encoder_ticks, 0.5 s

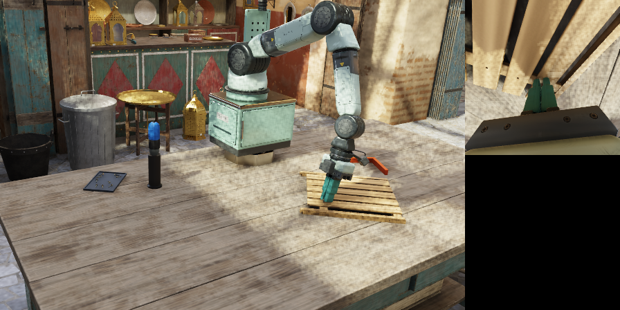R joints -12 58 -10 103 -14 22 114, 468 -49 35, -1 -25 -97, 100 -6 0, 6. Camera 1391 -1048 645, -77 54 -35, 56 83 4
1911,2710,1933,3219,1887,2303,3339,6

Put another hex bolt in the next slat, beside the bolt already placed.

1911,2710,1933,3219,1887,2302,3339,25
